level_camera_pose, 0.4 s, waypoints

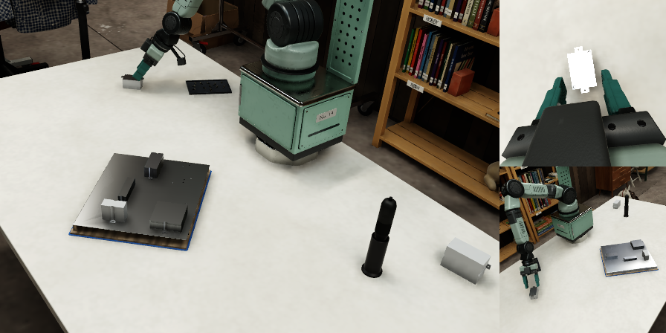R -312 869 1786, -57 82 4, 7 0 100, 56. Camera 1687, 4 57 82, 100 -7 0
R422717696443582504507500600056

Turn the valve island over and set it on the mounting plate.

R417724697443582504506500600056
